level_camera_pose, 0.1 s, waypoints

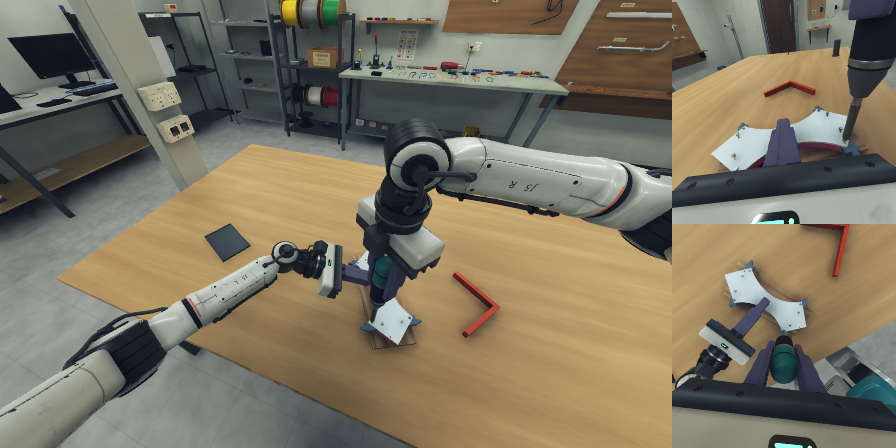R 86 372 225, 1 100 0, 50 0 -86, 36. L 117 519 320, 93 36 -3, -3 0 -100, 0. Base. Head 0 44. Camera 579, 0 69 72, 100 0 0
R521593306501600500550500414036 L529630330593536497497500400000 B500500500 E500500

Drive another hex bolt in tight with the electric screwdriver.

R522595306500600500550500414000 L529631330593538497497500400000 E499502
